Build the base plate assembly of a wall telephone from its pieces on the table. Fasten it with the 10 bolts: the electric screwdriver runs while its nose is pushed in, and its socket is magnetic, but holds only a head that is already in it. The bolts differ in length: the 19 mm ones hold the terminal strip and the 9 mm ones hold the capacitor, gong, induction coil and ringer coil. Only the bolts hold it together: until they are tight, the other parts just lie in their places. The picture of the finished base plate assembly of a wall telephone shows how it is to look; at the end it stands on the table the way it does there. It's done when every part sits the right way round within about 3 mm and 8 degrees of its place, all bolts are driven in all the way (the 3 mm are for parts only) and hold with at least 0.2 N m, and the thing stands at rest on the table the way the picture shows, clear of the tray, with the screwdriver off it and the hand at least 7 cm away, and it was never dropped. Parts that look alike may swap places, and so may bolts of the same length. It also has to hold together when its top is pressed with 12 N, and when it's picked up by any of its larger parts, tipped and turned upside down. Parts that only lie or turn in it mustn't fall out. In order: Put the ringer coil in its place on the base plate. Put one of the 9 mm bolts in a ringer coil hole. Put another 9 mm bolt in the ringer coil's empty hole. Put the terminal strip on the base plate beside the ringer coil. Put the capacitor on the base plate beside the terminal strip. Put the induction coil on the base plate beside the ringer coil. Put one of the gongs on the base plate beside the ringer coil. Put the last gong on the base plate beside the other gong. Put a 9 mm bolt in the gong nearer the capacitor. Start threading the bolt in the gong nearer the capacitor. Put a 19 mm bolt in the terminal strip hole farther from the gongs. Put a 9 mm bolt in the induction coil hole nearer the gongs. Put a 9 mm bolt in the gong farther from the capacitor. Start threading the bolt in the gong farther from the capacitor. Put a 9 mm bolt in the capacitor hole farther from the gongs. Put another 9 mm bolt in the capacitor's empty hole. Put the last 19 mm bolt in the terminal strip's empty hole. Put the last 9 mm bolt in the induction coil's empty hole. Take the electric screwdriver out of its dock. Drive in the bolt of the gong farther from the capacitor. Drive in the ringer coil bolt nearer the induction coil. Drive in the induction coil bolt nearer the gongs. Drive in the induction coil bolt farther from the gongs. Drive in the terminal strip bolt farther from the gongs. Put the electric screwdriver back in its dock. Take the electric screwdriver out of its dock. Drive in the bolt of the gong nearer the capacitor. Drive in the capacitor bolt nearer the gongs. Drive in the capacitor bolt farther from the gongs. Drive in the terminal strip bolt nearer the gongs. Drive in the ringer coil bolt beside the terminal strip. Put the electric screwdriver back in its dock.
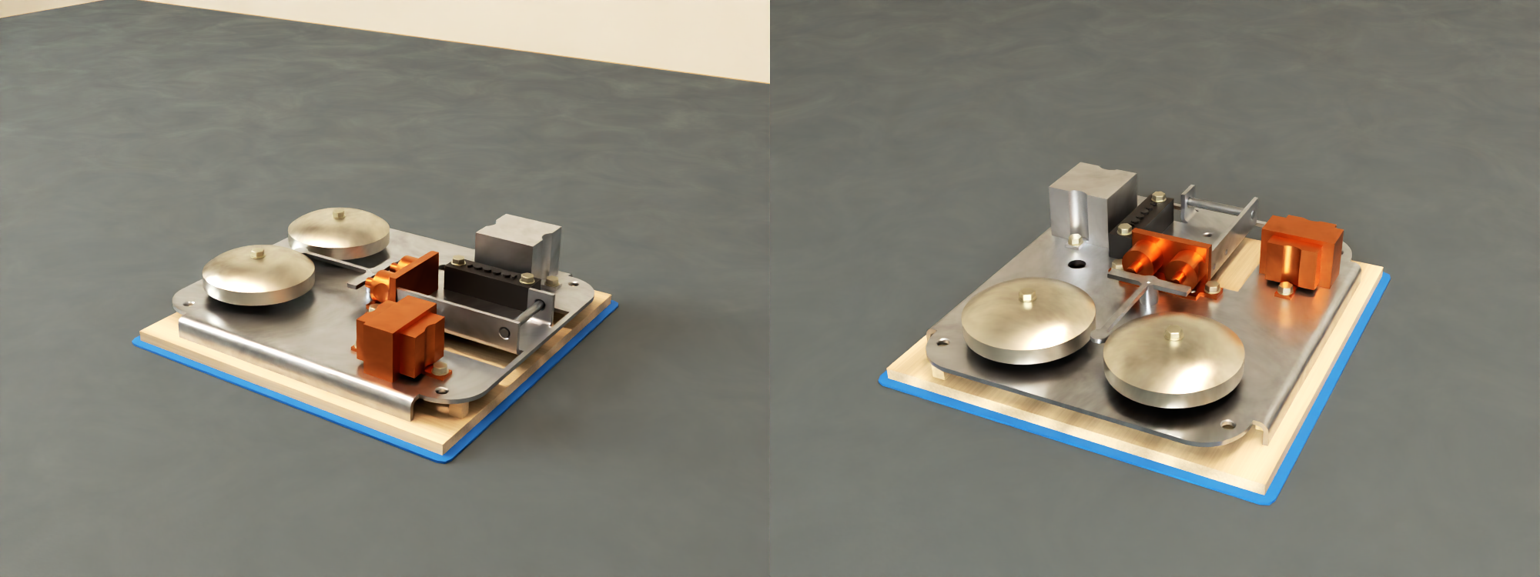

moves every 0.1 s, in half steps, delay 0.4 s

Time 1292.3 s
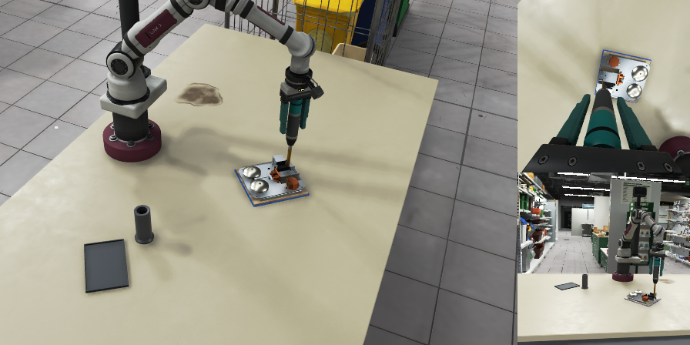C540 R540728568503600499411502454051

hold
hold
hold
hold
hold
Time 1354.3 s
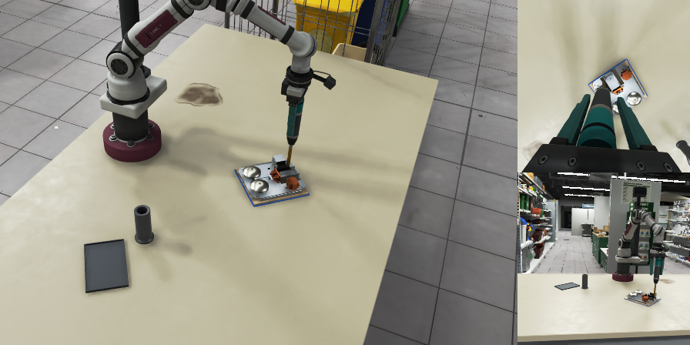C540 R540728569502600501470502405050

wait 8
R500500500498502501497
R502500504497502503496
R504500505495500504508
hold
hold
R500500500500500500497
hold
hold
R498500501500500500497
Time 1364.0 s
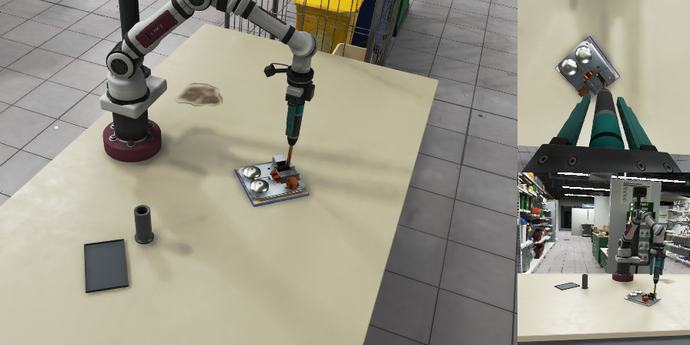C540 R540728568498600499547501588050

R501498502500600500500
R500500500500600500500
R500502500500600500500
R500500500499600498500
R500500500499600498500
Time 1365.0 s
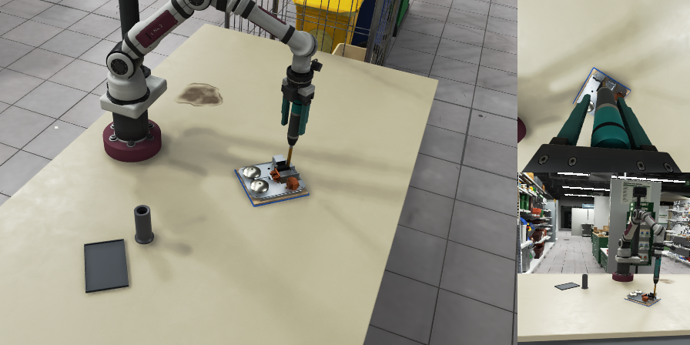C540 R540728569500600501567501426050

R500500500499566498500
R500500500500538500500
R500500500
R500500500500502500500
hold
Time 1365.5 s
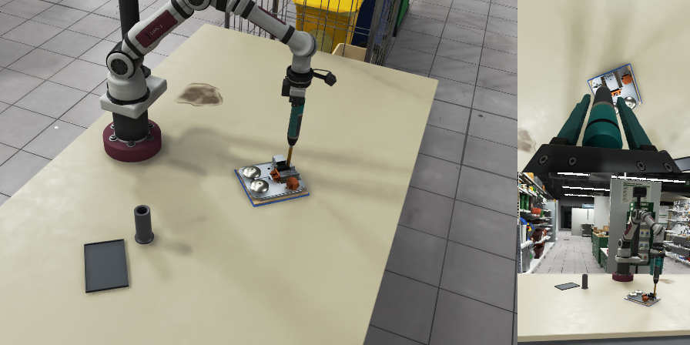C540 R540728569502600501483501401050

hold
hold
hold
hold
hold
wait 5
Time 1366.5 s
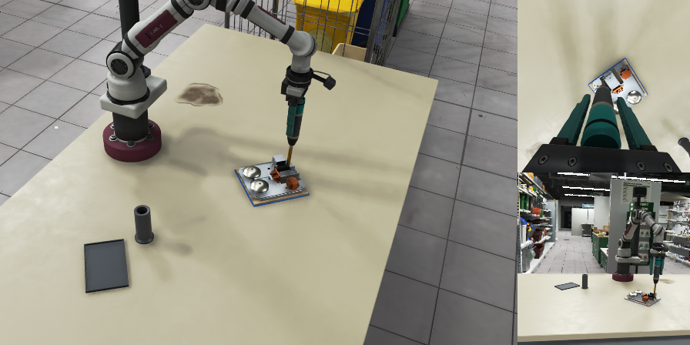C540 R540728569502600501466501406050

hold
R500500500500500500497
R503500501499500503496
R507502501501500506508
R506502499500500504508
R502500499501500502497
R500500500500500500500
R500500500500500500497
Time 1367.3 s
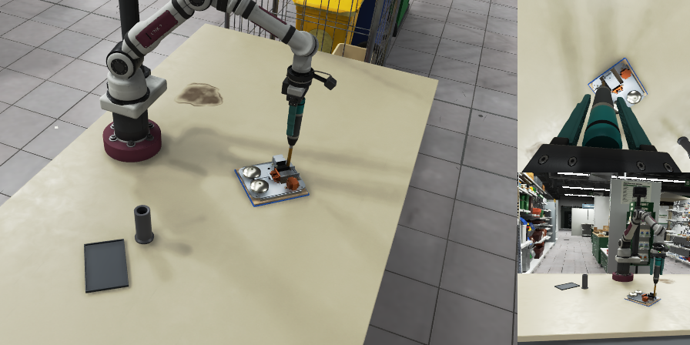C540 R540728569500600501466501406046

hold
hold
R500500500500500500497
hold
R500500500500500500497
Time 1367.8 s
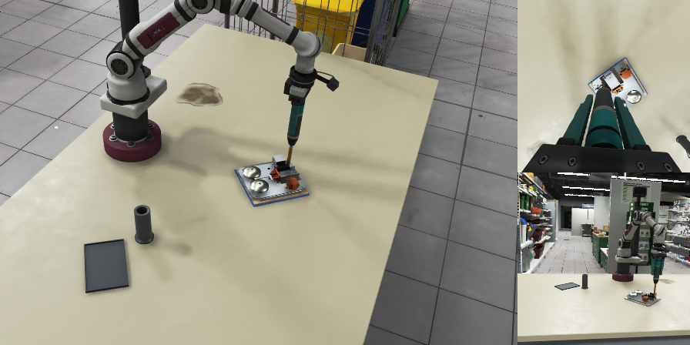C540 R541728569498600501466500406040

hold
R500500500500500500497
hold
hold
hold
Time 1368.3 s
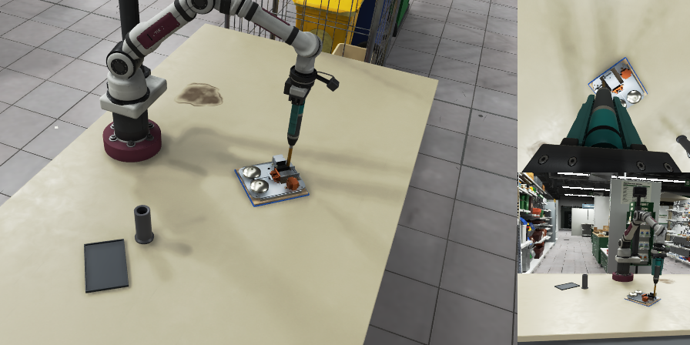C540 R541728569498600501466500406034

hold
R498500501500500496500
R496500500499500494500
hold
R500500500499494498500
R501500502500472500500
R501498502500446500500
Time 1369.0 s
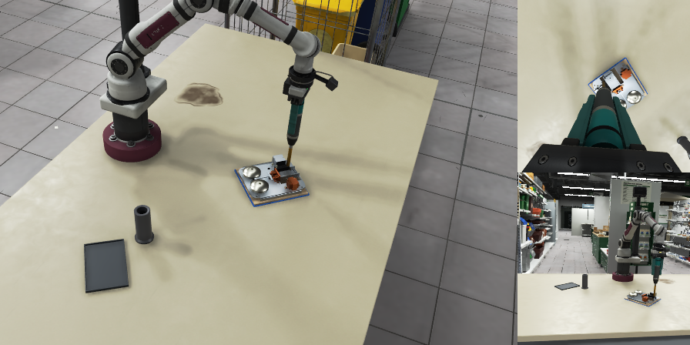C540 R540728569500600501466501406033

R500500500500422500500
R500500500502408499500
R500500500502402499500
R500500500500400500500
R500500500500400500500
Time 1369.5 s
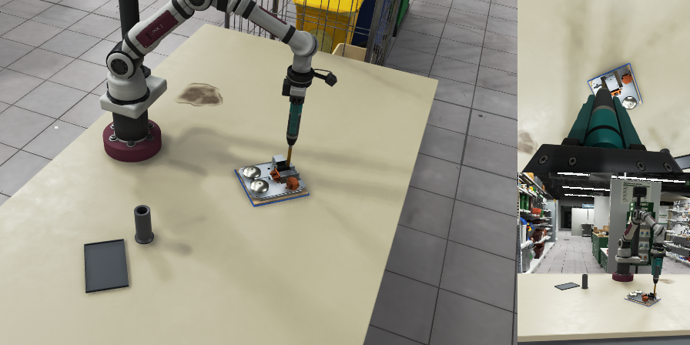C540 R540728569501600501495501400033

R500500500500400500500
R500500500500400500500
R500500500500400500500
R500500500500400500500
R500500500500400500500
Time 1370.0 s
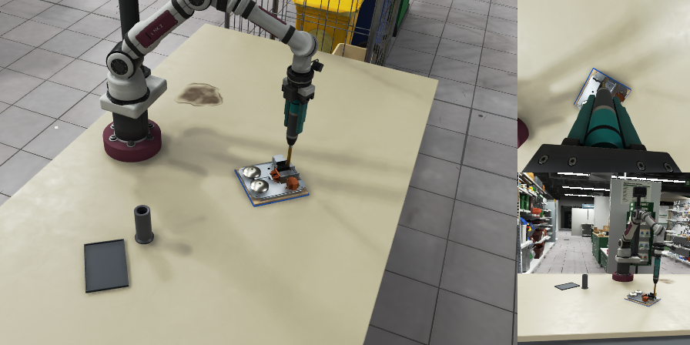C540 R540728569500600502578501437033

R502500499500400500500
R502502499500400500500
R500502500500400500500
R500502500499400498500
R500500500499400498500
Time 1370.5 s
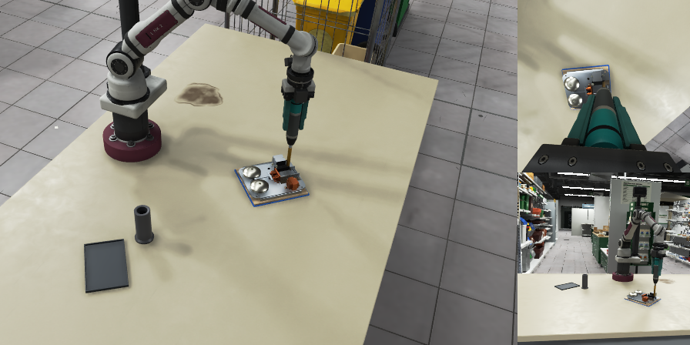C540 R540728569498600501596501528033

R500500500500400500500
R500498500500400500500
R500498500500400500500
R500498500500400500500
R500498500500400500500
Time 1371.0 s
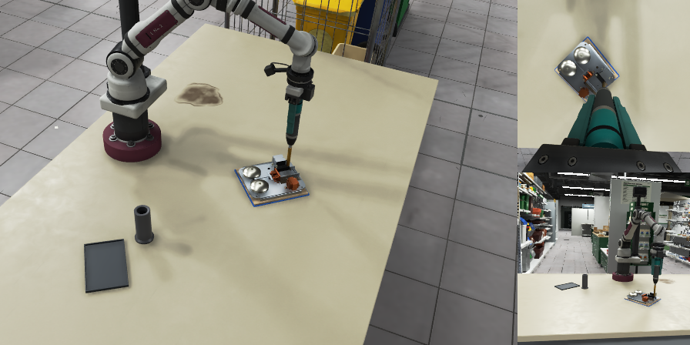C540 R540728568498600499532501595033

R500498500500400500500
R500498500500400500500
R500498500500400500500
R500498500500400500500
R500498500500400500500
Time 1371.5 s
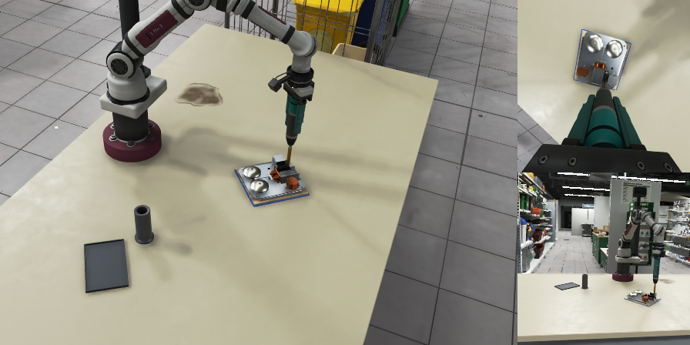C540 R540728569500600499441501581033

R500498500500398500500
R500498500500400500500
R500498500500404500500
R500498500500418500500
R500498500500440500500
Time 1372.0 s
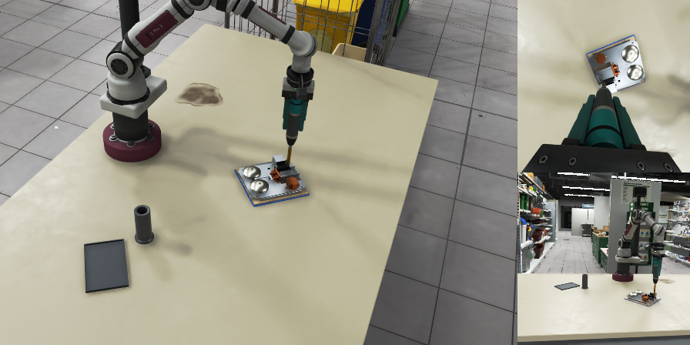C540 R540728569501600499400501508033

R500498500500468500500
hold
hold
hold
R500498500500500500500
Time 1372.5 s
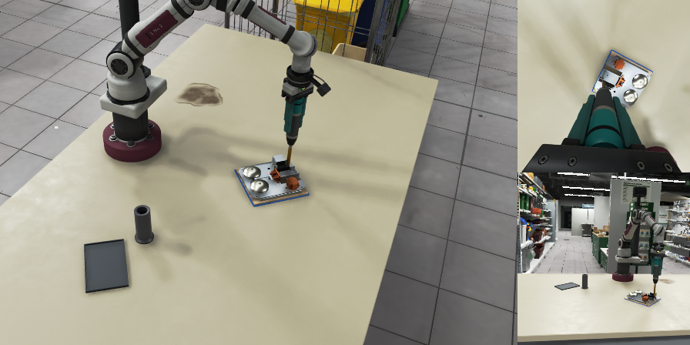C540 R540728569502600500426501433033

hold
hold
R500500500500500500517
hold
hold
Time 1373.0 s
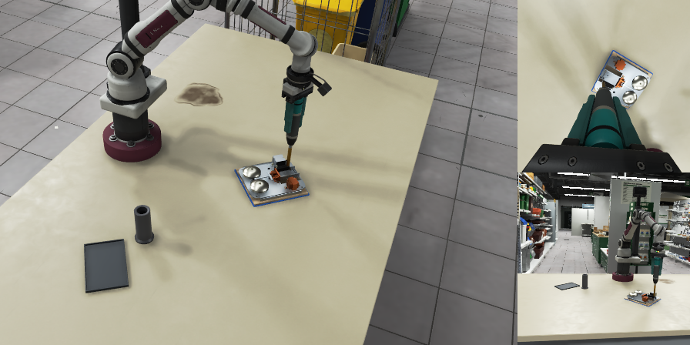C540 R540728569502600500429501430033

hold
hold
hold
hold
hold
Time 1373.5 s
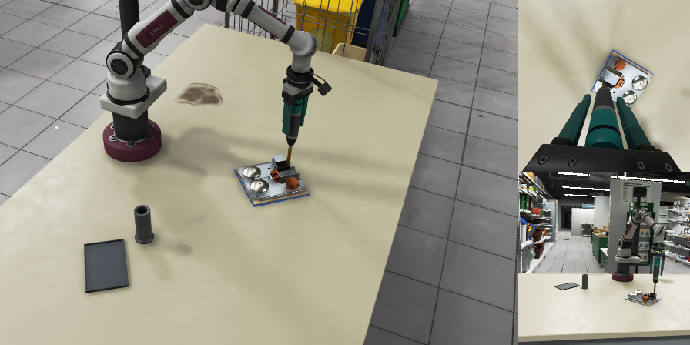C540 R540728569502600500429501430050

R500500500500510500500
R501500502500532500500
R501500502500558500500
R500500500500582500500
R500500500500594500500
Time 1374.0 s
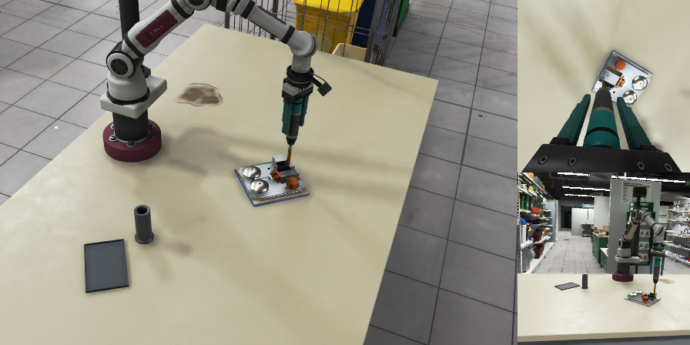C540 R540728569502600500428501431050

R500500500500598500500
R500500500500600500500
R500500500500600500500
R500500500500600500500
R500500500500600500500
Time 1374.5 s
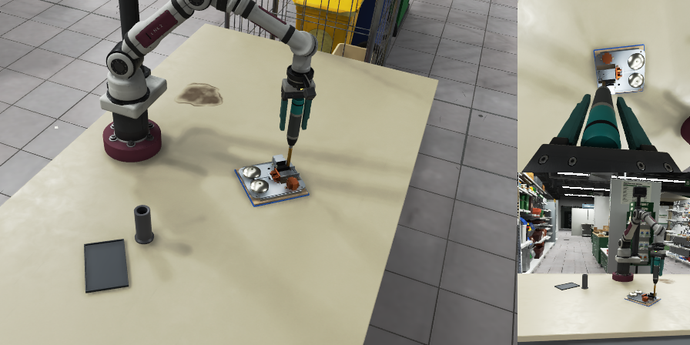C540 R540728569501600499400501492050

R497500499500600500500
R500500500500600500500
R500498500500600500500
R500498500500600500500
R500500500500600500500
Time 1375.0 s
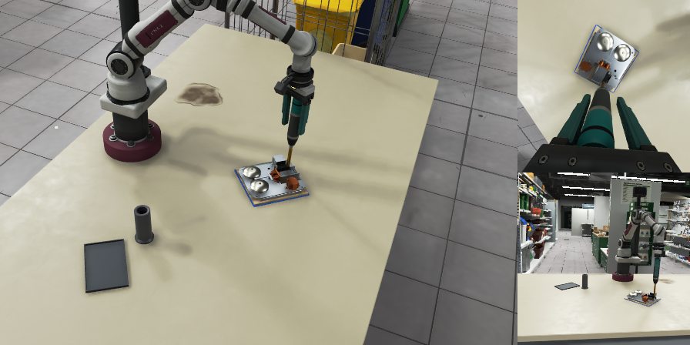C540 R540728569500600498436501577050

R500500500500600500500
R500500500502600499500
R500500500501600497500
R502500499500600500500
R500500500500600500500
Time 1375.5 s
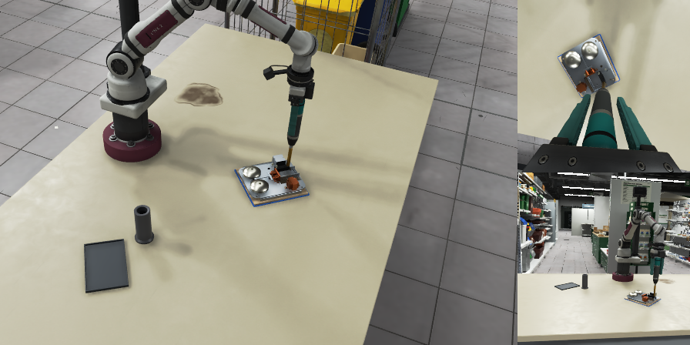C540 R540728569498600499526501596050

R500502500500600500500
R500502500500600500500
R500500500500600500500
R500498500500600500500
R500498500499600498500
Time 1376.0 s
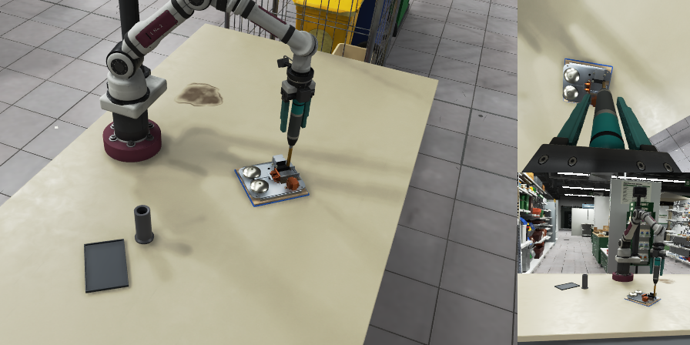C540 R540728568499600501594501534050

R500500500499600498500
R500500500502598499500
R500500500502600499500
R499500498500600500500
R500500500500600500500
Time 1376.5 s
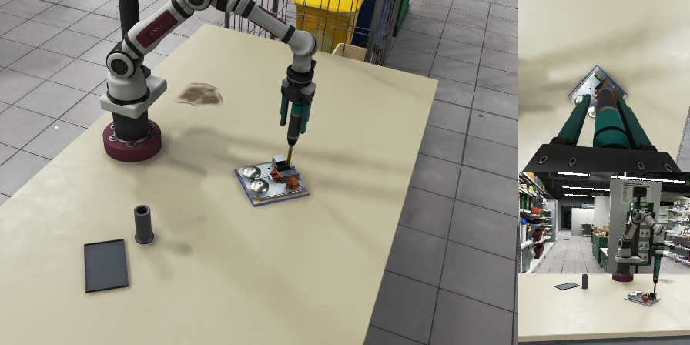C540 R540727569500600501582501442050

R500502500500594500500
R500502500500578500500
R502500499498554501500
R502500499498526501500
R500500500499508498500
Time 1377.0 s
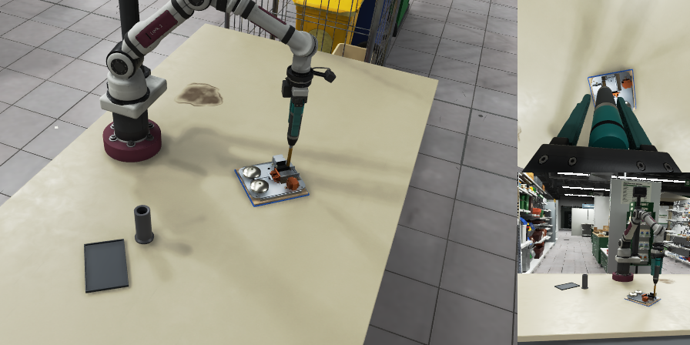C540 R540728569501600502501502400050

hold
hold
hold
hold
hold
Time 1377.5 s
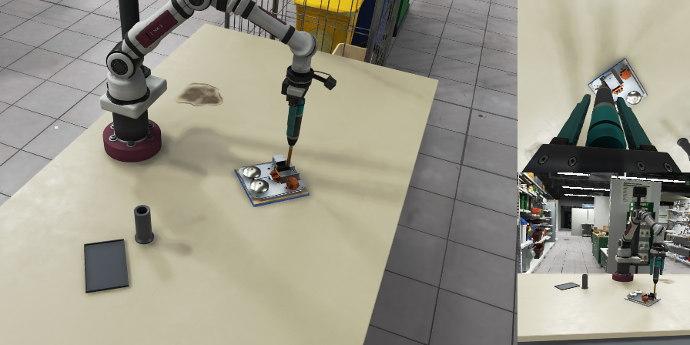C540 R540728569502600500467501406050

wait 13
R502500499501500502497
R504500498502500505508
R505500498504500505497
hold
hold
hold
R500500500500500500497
